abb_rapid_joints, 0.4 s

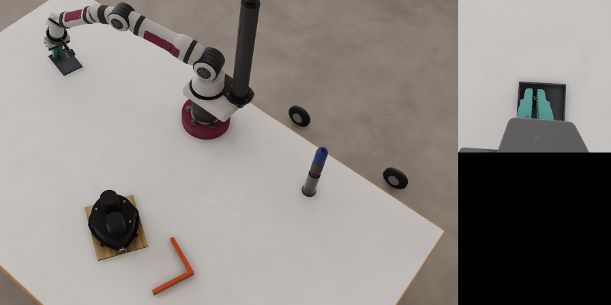R joints 72 69 54 -29 49 31, 142 -597 17, -9 -33 -94, -97 26 0, 6. Camera 989 764 1655, -47 -31 -83, -63 78 6
MoveAbsJ [72.3,68.8,53.7,-28.9,48.6,30.5], vmax, fine, tool0;
g_MoveTo 6.5;

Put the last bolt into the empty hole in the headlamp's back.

MoveAbsJ [72.0,68.0,53.9,-29.5,49.7,31.5], vmax, fine, tool0;
g_MoveTo 0.0;
